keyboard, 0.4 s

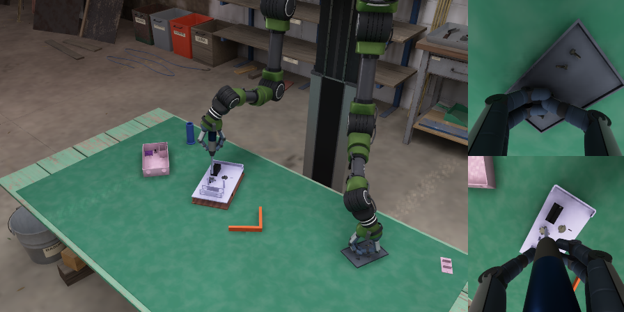R -107 1021 1626, -3 100 1, 95 3 30, 26, tips 0 -21 143, 12 23 146, -12 21 146. L 456 1227 1200, -12 99 -2, 92 10 -38, 0, tips 0 3 128, 12 -3 130, -12 -3 130. Base. Camera 1231, -1 55 84, 100 1 0

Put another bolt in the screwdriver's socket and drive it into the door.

R> x15 L> a1 r3 thumb 0 1 1 middle 0 -1 1
